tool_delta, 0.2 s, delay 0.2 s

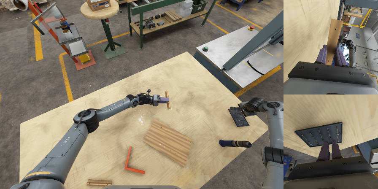R 780 730 202, 42 91 4, -11 1 99, 14. L 194 692 282, 97 24 5, 24 -97 1, 28. Base. Head 0 64. Camera 778, 0 90 44, 100 0 0

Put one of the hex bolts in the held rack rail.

R506500514 L500500500500500500472 B500500500 E501500
